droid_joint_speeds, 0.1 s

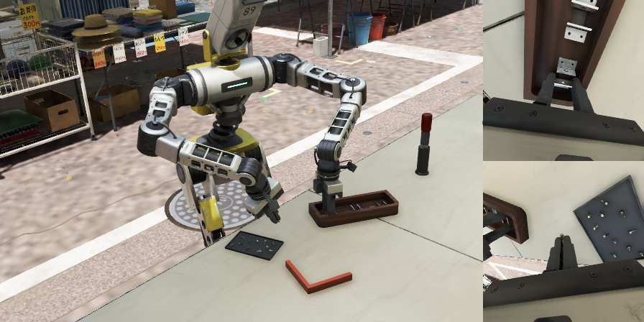R joints 85 35 -102 80 -68 62 28, 491 -101 74, -10 42 -90, 15 -89 -43, 2. L joints 84 22 -105 78 -93 72 132, 495 92 33, 0 0 -100, 96 -28 0, 29. Torso joints 374. Base. Camera 1668 -807 930, -80 41 -43, 48 87 -6

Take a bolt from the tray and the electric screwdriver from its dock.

[-0.29, 0.08, 0.39, 0.00, 0.15, -0.04, -1.65, 0.96, 0.00, 0.00, 0.00, 0.00, 0.00, 0.00, 0.00, 0.76, 0.000, 0.000, 0.000, 0.00]
